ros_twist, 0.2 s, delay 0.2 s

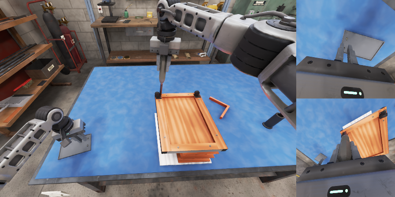R 582 -66 1095, -3 0 -100, -21 -98 1, 29. L 385 320 822, 5 -13 -99, -31 94 -14, 12. Base. Head 0 45. Camera 120 0 1365, 71 0 -71, 0 -100 0

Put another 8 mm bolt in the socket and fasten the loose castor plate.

right_twist: {linear: {x: 0.001, y: -0.009, z: 0.000}, angular: {x: 0.00, y: 0.00, z: 0.00}}
right_gripper: {position: 0.000}
left_twist: {linear: {x: 0.000, y: 0.000, z: 0.000}, angular: {x: 0.00, y: 0.00, z: 0.00}}
left_gripper: {position: 0.012}
cmd_vel: {linear: {x: 0.000, y: 0.000}, angular: {z: 0.00}}
head: {pan: 0.00, tilt: 0.00}
